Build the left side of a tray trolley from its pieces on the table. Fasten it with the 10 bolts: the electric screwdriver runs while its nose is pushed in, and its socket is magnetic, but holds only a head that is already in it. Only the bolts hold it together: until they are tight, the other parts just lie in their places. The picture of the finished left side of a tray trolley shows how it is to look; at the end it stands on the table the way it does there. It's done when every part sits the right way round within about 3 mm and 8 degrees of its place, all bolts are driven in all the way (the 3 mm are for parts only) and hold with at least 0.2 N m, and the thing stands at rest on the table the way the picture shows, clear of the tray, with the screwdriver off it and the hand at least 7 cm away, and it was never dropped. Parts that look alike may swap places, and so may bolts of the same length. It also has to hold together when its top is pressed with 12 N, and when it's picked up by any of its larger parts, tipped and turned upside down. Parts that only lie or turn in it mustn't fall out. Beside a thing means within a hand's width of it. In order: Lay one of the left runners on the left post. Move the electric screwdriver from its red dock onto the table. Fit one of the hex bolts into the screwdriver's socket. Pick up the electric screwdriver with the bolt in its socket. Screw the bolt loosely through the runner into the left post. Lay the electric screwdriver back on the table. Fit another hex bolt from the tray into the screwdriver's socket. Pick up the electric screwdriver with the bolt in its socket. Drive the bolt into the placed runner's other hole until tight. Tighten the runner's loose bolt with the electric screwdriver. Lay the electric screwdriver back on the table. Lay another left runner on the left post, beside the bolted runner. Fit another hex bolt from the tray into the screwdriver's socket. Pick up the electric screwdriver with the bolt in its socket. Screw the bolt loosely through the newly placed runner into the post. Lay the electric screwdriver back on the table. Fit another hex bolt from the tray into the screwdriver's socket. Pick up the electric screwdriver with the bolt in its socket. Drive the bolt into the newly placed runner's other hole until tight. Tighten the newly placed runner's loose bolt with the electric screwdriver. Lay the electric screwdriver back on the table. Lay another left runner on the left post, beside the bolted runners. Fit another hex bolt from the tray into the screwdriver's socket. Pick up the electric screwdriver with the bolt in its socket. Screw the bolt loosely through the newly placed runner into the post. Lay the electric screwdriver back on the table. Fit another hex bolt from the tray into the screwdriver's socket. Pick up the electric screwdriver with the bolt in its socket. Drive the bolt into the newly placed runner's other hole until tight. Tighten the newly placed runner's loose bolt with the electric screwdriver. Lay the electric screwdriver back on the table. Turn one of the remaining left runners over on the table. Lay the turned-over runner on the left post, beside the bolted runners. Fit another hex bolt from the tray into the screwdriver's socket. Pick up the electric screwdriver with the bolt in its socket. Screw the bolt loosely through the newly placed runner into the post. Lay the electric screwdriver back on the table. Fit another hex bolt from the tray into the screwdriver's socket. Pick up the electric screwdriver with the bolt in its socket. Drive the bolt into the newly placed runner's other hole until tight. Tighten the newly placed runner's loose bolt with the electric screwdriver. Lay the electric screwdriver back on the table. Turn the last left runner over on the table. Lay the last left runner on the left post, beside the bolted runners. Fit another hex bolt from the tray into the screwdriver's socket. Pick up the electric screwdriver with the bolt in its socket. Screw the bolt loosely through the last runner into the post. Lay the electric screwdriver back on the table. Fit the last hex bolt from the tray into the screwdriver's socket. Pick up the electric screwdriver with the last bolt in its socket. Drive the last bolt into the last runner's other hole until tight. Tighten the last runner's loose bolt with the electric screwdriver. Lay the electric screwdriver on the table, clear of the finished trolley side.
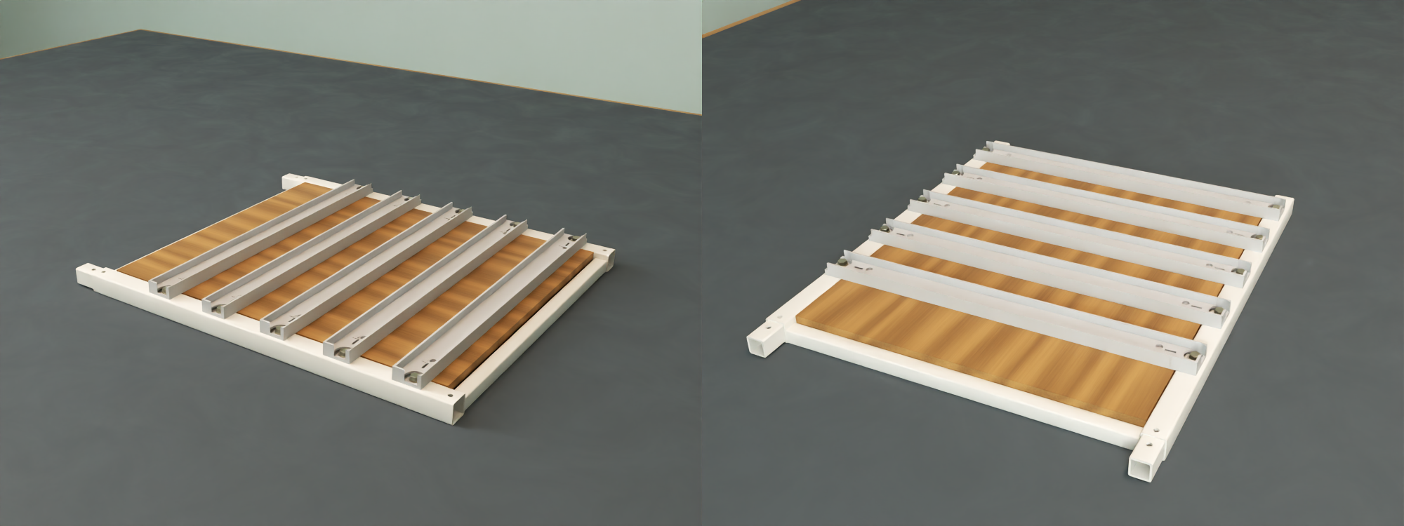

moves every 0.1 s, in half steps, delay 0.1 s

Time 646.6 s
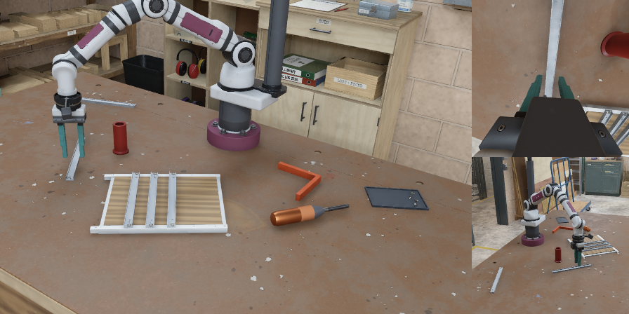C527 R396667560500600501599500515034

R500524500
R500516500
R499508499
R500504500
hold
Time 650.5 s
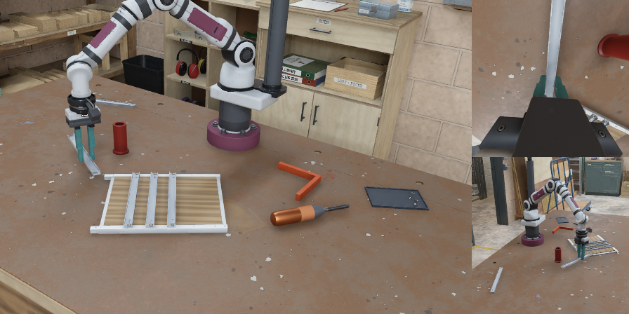C527 R410662549499600501579501562018

R554498468500442497500
R553498470499440499500
R554498471499440499500
R553498473500440497500
R550498476501442499500
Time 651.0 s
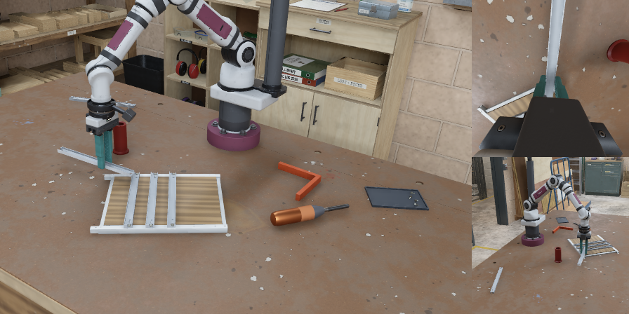C527 R424662541499600500534500594018

R549498474500442500500
R550498476499442499500
R552496477500440497500
R550496478500440497500
R552496480501442499500
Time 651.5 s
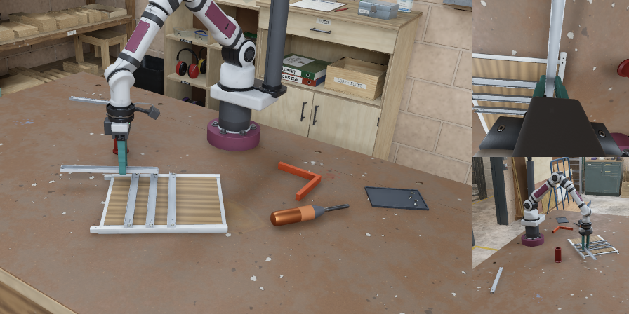C527 R438661535499600500479500598018

R552496480500442500500
R553494481499440499500
R553494484500440497500
R552494483500442497500
R555496482501442499500
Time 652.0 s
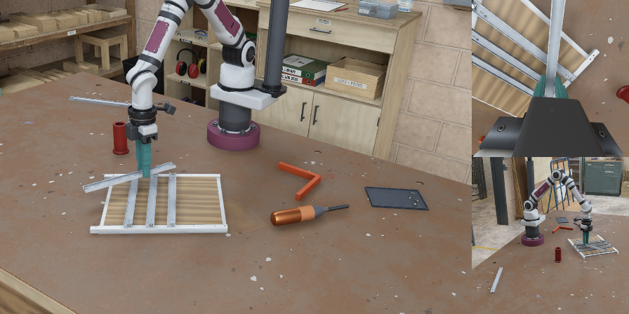C527 R452659529499600499430500572018

R556496484500442500500
R557494485499442499500
R560492485500442497500
R562492486501442499500
R563494488499444499500
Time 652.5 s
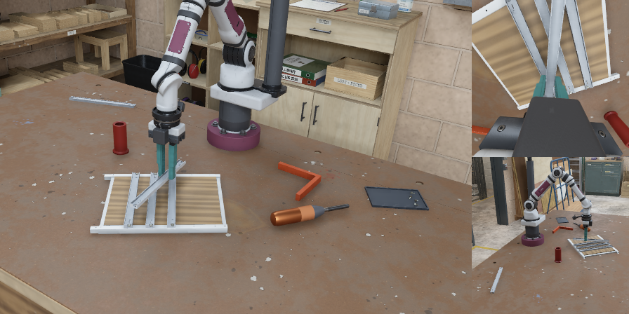C527 R468658525499600499403500525018

R562496489499448499500
R554502492501458499500
R541508494501468499500
R523512496500482497500
R508512500
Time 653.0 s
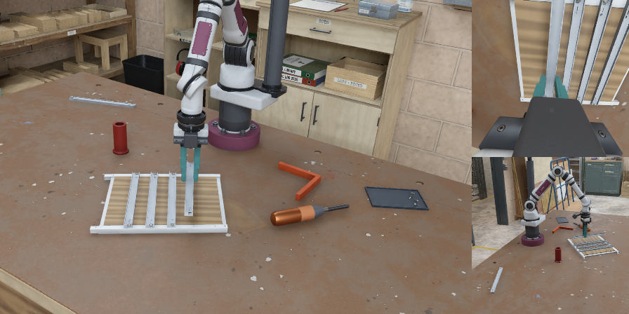C527 R481659523500600499401500490018

R501508501500498500500
R500502500
hold
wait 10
R500502500
R500508503
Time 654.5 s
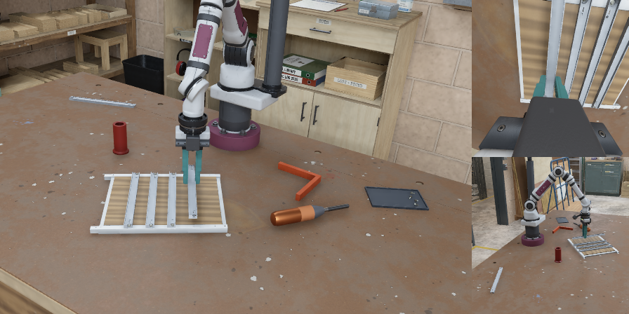C527 R481660523500600499401500489018

R499514507
R497518509
R499520507
R500520508
R500518506
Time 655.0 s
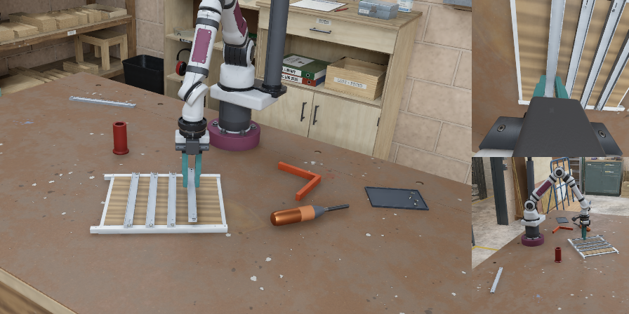C527 R481664525500600499401500489018

R500514503
R500510500
R500506500
R500504500
hold
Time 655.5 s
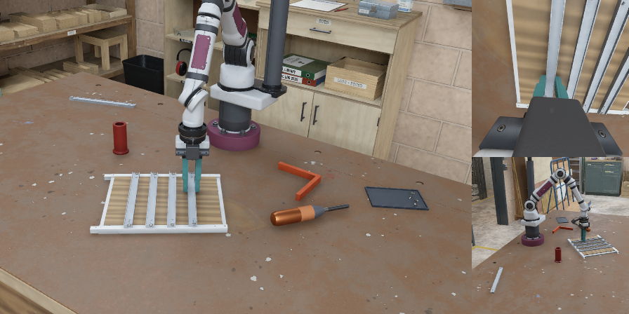C527 R481667526500600499401500489018

R500500500499500499514
R500500500499500499512
hold
hold
hold
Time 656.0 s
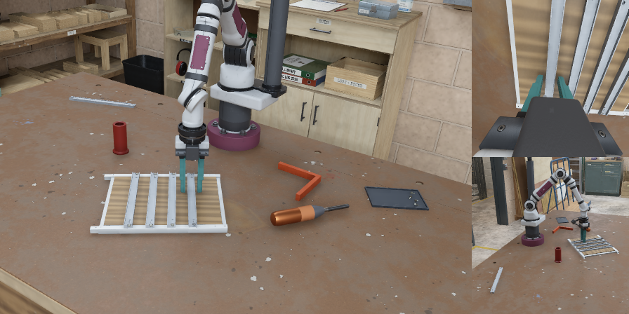C527 R481667526501600499401501489030

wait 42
R500498500
R500490500
R504480501
R526476502500502500500
R554476504501506501500
R582486506501508501500
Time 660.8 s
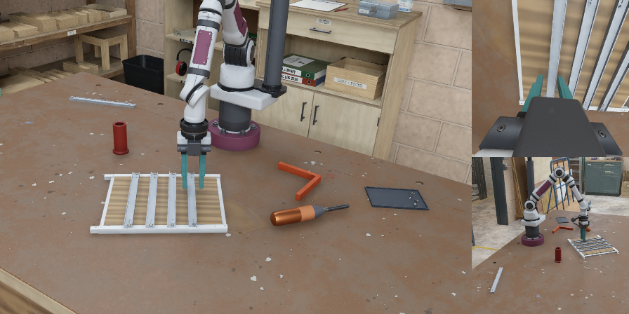C527 R485663526500600499400500490030

R599494505501510499500
R605500508500510497500
R605502508500510497488
R605502508500512497500
R605502508500514497500
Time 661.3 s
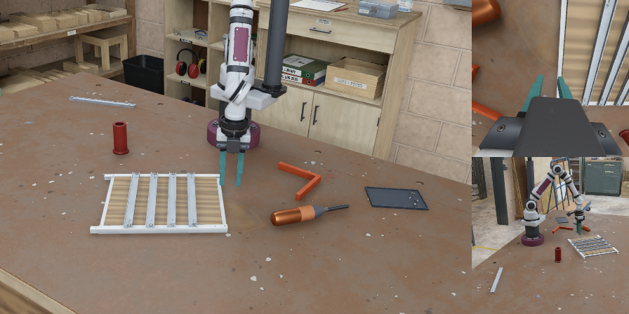C527 R511662528499600499400499499026

R606502509500512497500
R608502510500512497500
R608502510501514496500
R608502510501514496500
R608502507500514497500
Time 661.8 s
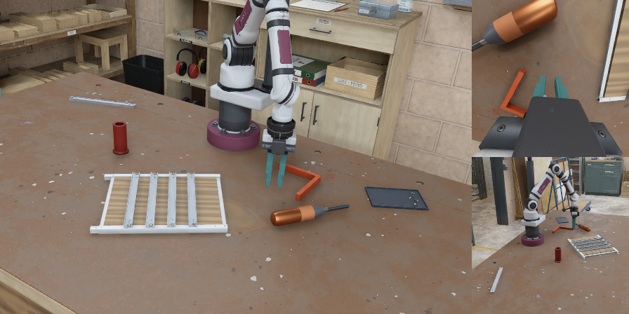C527 R539662530499600499401499512018

R609500506500514497500
R611500507501514496500
R611500507501514496500
R609502509500514497500
R609502509500514497500
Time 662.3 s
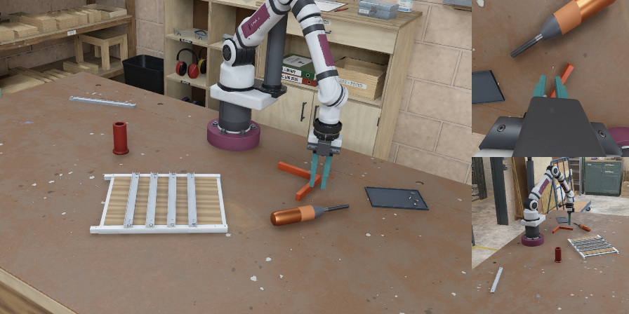C527 R568662532499600499403499525018

R608500507500514497500
R606498506500512497500
R602498505500512497500
R596498505500512497500
R592498507500510497500
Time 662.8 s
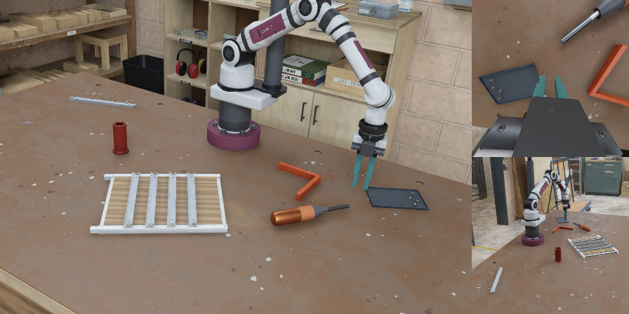C527 R596662534498600500407499536018

R588500505500508497500
R579502506500508497500
R574502506498508496500
R567502502498506496500
R557506501500504497500
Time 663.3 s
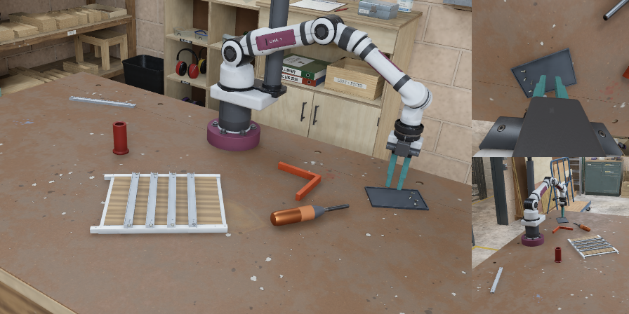C527 R617661536499600499410499543018

R545508501500504497500
R537510502
R523512499
R511514500
R506510500
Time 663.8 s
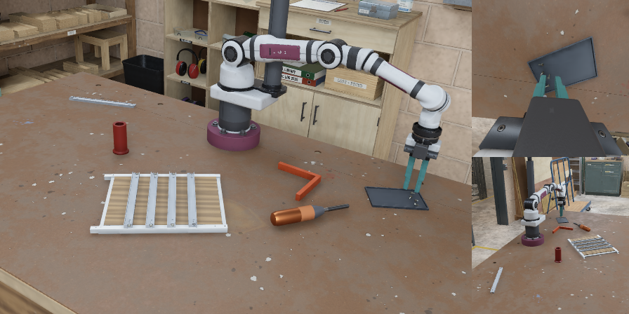C527 R626664536500600500411500545018

R503504500500502500500
hold
R500500500500500500500
hold
hold
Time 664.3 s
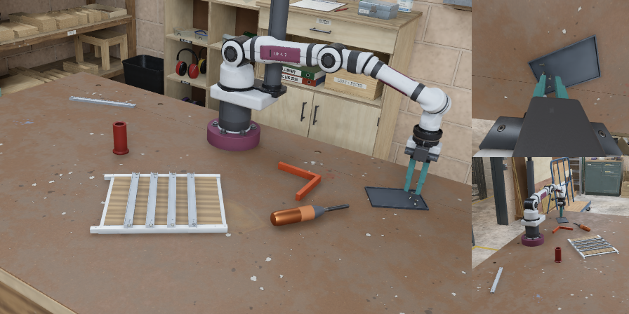C527 R626665536500600500411500546018

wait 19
R500500500500500500494
R502504504
R503508508
R508510512
R509512514
R506516511
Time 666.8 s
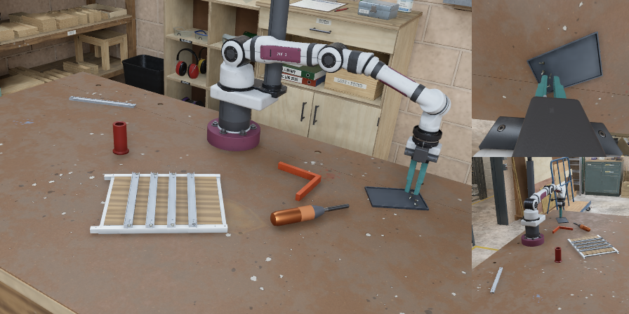C527 R628666538500600499411500546012

R503516506
R501512501
R500508500
R499506499
hold
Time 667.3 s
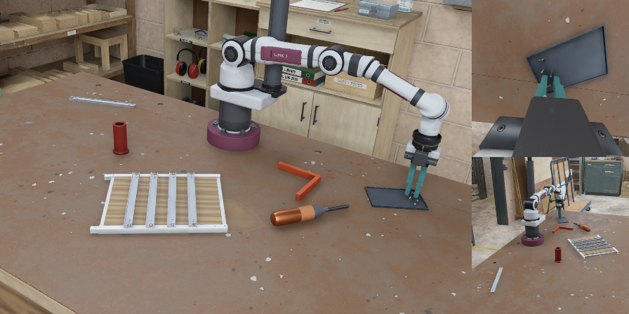C527 R628670539500600500411500546012

R501502499
R500502500500502500488
hold
R500500500
hold
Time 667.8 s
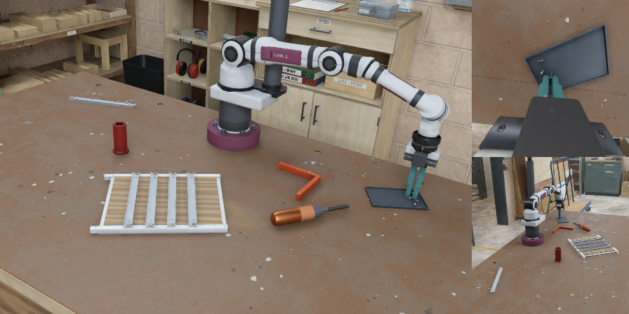C527 R628670539500600500412500547006

hold
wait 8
R500498500
R500494500
R499490501
R496488502
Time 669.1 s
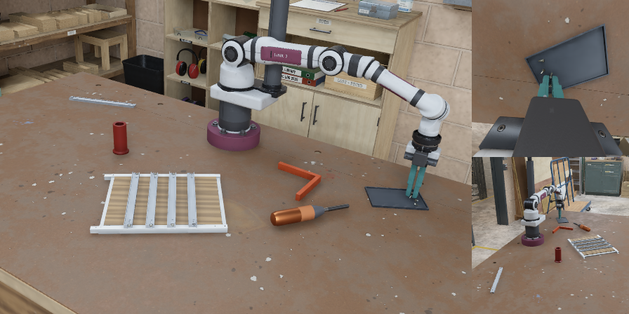C527 R628669539500600500412500547006

R494492503
R489500506
R490504507
R494508503
R499510501500498500500
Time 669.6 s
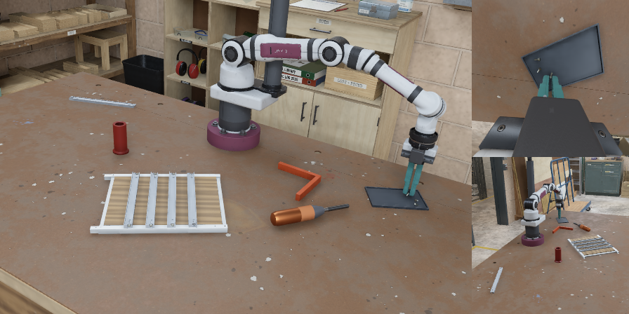C527 R626669540500600500412500547006

R500508500
hold
hold
R500500500500500500514
R500500500500500500506
hold
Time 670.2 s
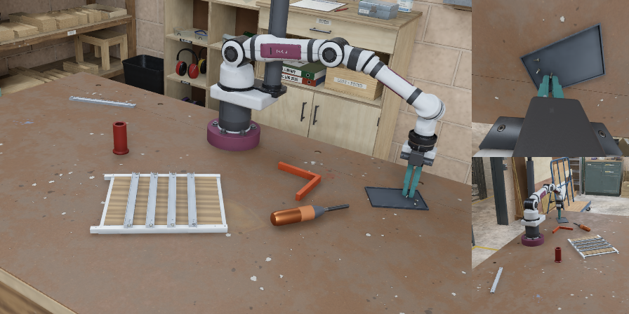C527 R626670541500600500411500546007

hold
hold
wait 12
R499500499500504500500
R497500494500508500500
R496500493500512500500
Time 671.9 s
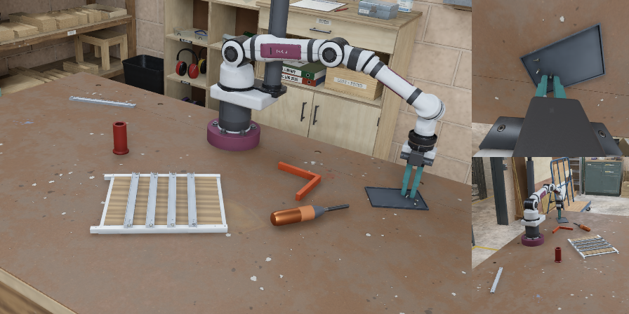C527 R626670540500600500412500548012

R494500492500514500500
R493500490500516500500
R493500490500516500500
R494500492500514500500
R496500493500510500500
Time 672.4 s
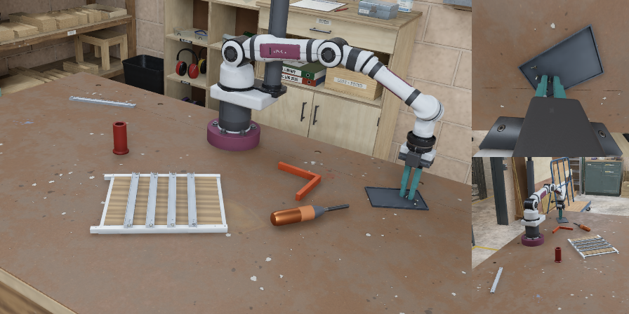C527 R624670538500600500419500559012

R497500494500508500500
R497500494500506500500
hold
hold
R500500500500500500488
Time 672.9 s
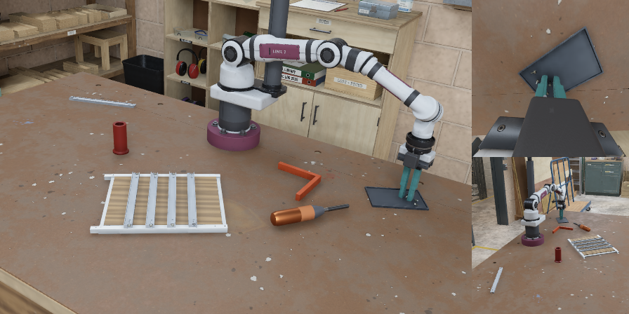C527 R623670537500600500423500563012

hold
hold
hold
hold
hold
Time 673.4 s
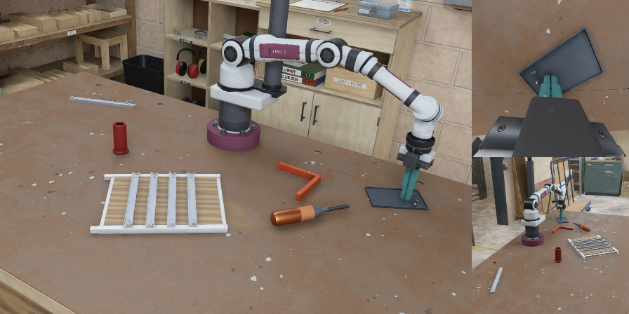C527 R623670537500600500423500563002

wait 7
R500492500
R499482501500498500500
R490476496500482500500
R478476491500462500500
R470482488500448500500
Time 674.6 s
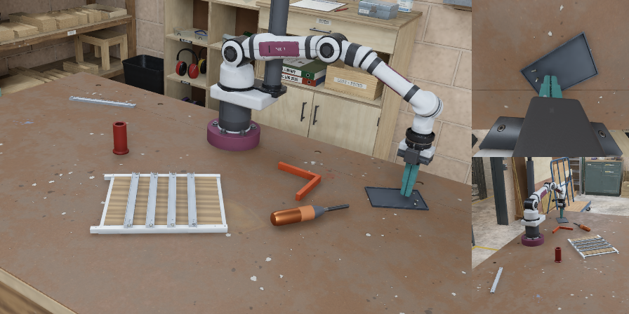C527 R621666536501600499415501552002

R467490488500442503500
R467496486500438503500
R467498486501438501500
R468498487500440500500
R470496488499440501500
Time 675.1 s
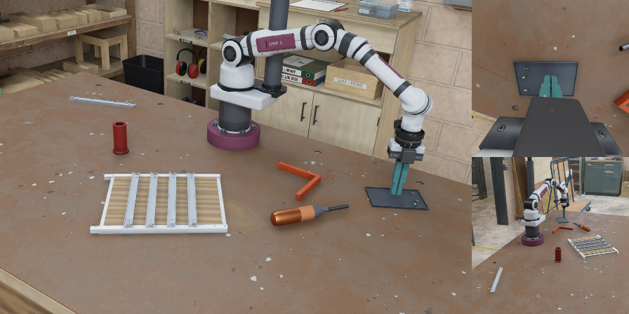C527 R613664532501600499400501499002

R470496488500438503500
R473496488501440501500
R473496488501440501500
R474496487499440501500
R473496488499440501500
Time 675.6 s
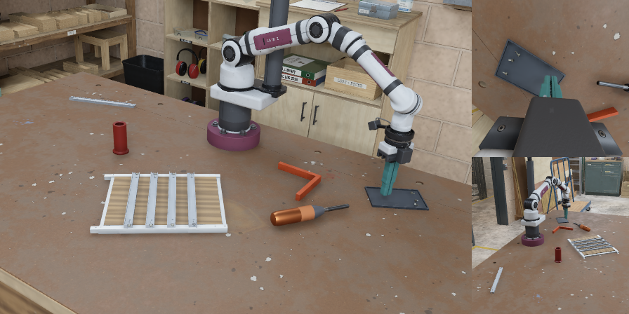C527 R606663529501600499416500445002

R473496488501440501500
R473494488501440501500
R473494488500440500500
R473494488500440500500
R473494488500440503500
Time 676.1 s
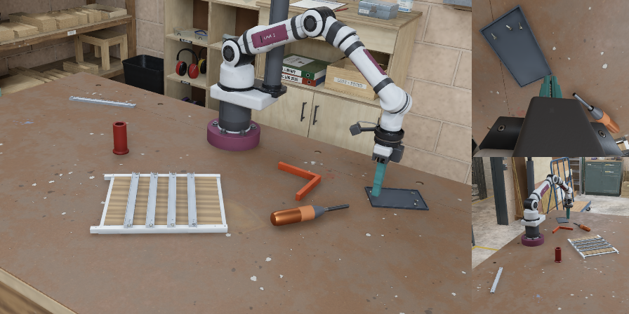C527 R598662526501600500459500409002

R471494487500440503500
R470494486500440500500
R468494487500440500500
R468494487501442501500
R471498487501446501500
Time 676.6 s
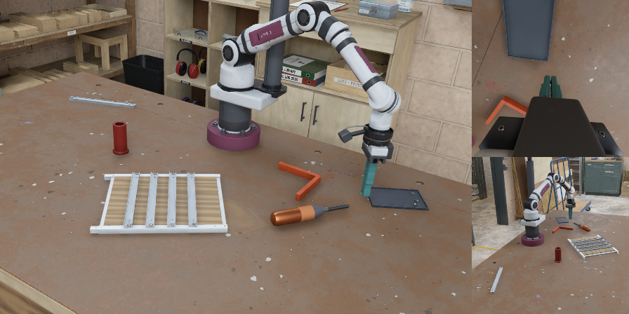C527 R590660523500600500513500401002

R474502487500454500500
R483508492499470501500
R491514497499484501500
hold
R499504499
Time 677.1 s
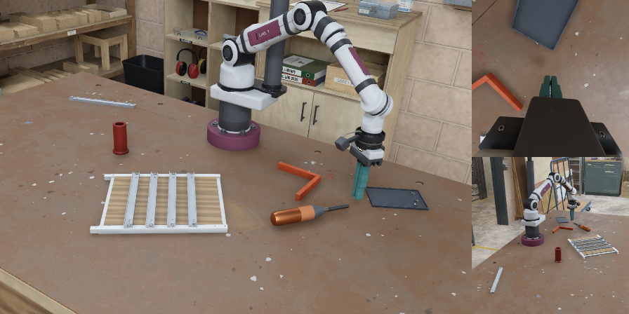C527 R586662521500600500538500407002

hold
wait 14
R500502500
R499508499
R499512499
R497516497
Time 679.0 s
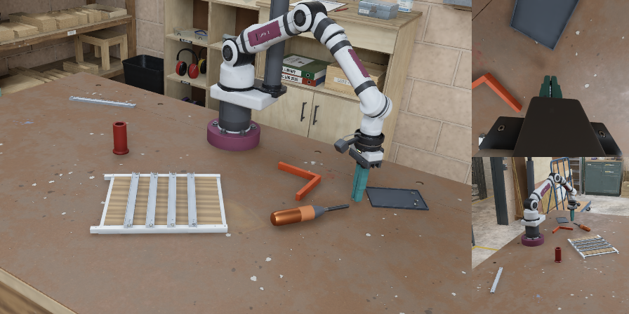C527 R586664520500600500537500407002

R497516497
R499514499
R496508499
R493504499
R494502497
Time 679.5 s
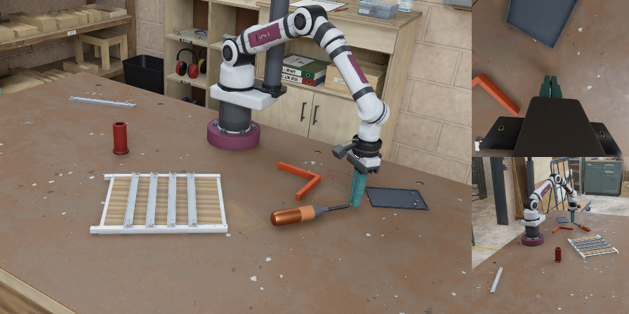C527 R584667520500600500537500407002

R496502499
R496502499
R496502499
R497504497
R496504499
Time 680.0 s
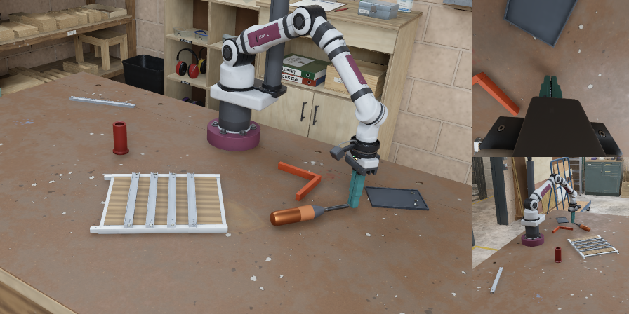C527 R584667520500600500537500407002

R496502499503498494500
R496498499508498483500
R496496499512500473500
R496496499513500471500
R496496499510500477500
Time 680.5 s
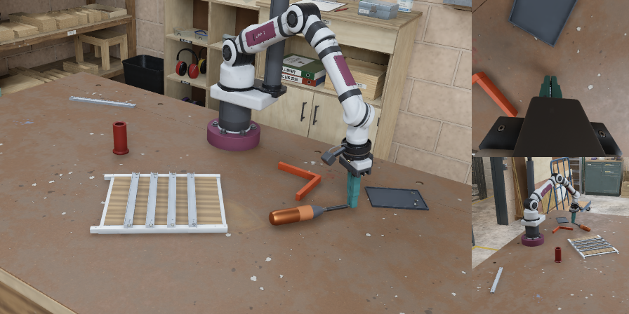C527 R583667519517598508538501407002

hold
hold
hold
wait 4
R500500497
R501498496500502500500
